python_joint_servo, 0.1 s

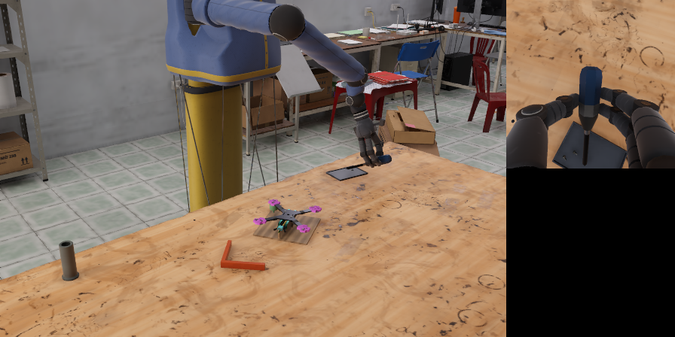R joints 92 11 -123 100 -51 -29 -106, 784 81 87, 42 8 -90, 19 -98 0, 28, tips 0 -28 177, 15 22 178, -15 22 178. Torso joints 807. Base. Camera 1926 -1694 893, -67 64 -38, 69 72 0
arm.servo_j([1.609, 0.187, -2.149, 1.741, -0.881, -0.500, -1.847])
arm.gripper.move(0.028)
arm.move_thumb(0.000, -0.028, 0.177)
arm.move_index(0.015, 0.022, 0.178)
arm.move_middle(-0.015, 0.022, 0.178)
torso.move(0.807)
base.move(0.000, 0.000, 0.000)

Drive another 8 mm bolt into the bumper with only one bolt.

arm.servo_j([1.610, 0.187, -2.148, 1.742, -0.883, -0.499, -1.846])
arm.gripper.move(0.013)
arm.move_thumb(0.000, -0.004, 0.168)
arm.move_index(0.015, 0.002, 0.170)
arm.move_middle(-0.015, 0.004, 0.171)
